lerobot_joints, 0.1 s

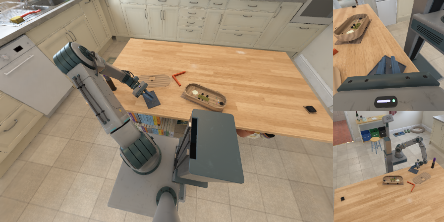R joints 37 52 -31 104 -19 75 -37, 123 -379 57, -84 28 -47, 31 95 0, 14. Torso joints 431. Base. Head -80 58. Camera -64 82 668, 9 -52 -85, -99 -17 0
{"j1.pos": 37.2, "j2.pos": 52.2, "j3.pos": -31.4, "j4.pos": 104.0, "j5.pos": -18.7, "j6.pos": 75.1, "j7.pos": -37.0, "grip.pos": 13, "t1.pos": 430.7, "forward.pos": 0.0, "left.pos": 0.0, "turn_left.pos": 0.0, "pan.pos": -80.1, "tilt.pos": 58.1}

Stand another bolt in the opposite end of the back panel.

{"j1.pos": 37.6, "j2.pos": 56.0, "j3.pos": -30.4, "j4.pos": 102.4, "j5.pos": -16.8, "j6.pos": 76.0, "j7.pos": -35.3, "grip.pos": 13, "t1.pos": 430.8, "forward.pos": 0.0, "left.pos": -0.1, "turn_left.pos": 0.0, "pan.pos": -79.9, "tilt.pos": 58.1}
